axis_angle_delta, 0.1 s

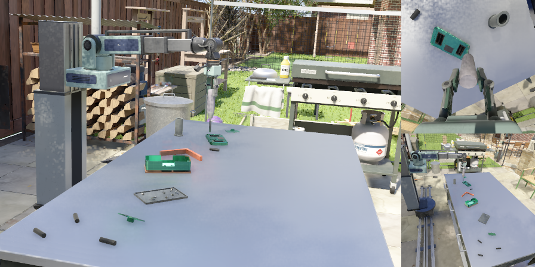R 714 -176 224, 1 1 -100, -79 61 -1, 37. Base. Camera 1152 -2443 555, -20 95 -23, 97 22 5

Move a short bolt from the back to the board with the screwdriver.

position: -0.3 -0.2 0.0; rotation: -0.81 -0.31 0.50 0.1; gripper: 0.0
